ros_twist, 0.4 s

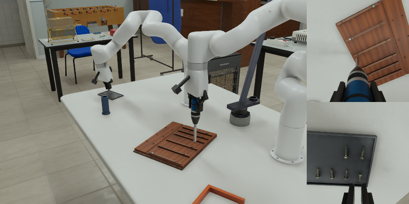R 411 -778 47, -23 -9 -97, 38 -93 0, 10. L 361 109 224, 0 -1 -100, 0 -100 1, 37. Camera 1018 978 688, -44 -81 -39, -88 48 -3

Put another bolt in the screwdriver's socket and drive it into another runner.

right_twist: {linear: {x: 0.000, y: 0.000, z: 0.000}, angular: {x: 0.00, y: 0.00, z: 0.00}}
right_gripper: {position: 0.010}
left_twist: {linear: {x: 0.010, y: -0.003, z: -0.022}, angular: {x: 0.03, y: -0.01, z: 0.00}}
left_gripper: {position: 0.027}
